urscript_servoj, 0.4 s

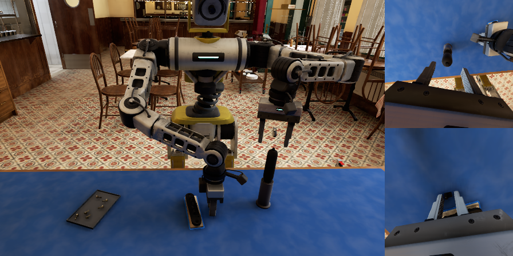R joints 63 9 -93 72 -114 76 -23, 441 -2 12, 0 0 -100, 100 -1 0, 26. L joints 88 46 -84 112 91 -95 -135, 409 172 245, 0 0 -100, -34 -94 0, 62. Torso joints 440. Base. Camera 1024 -97 588, -90 4 -44, 4 100 2
servoj([1.1013, 0.1585, -1.6152, 1.2598, -1.9853, 1.3290, -0.4011]) # right
rq_move(194) # right
servoj([1.5387, 0.8108, -1.4630, 1.9485, 1.5798, -1.6571, -2.3514]) # left
rq_move(111) # left
set_torso([0.440])
set_base([0.000, 0.000, 0.0000])

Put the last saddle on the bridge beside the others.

rq_move(208) # right
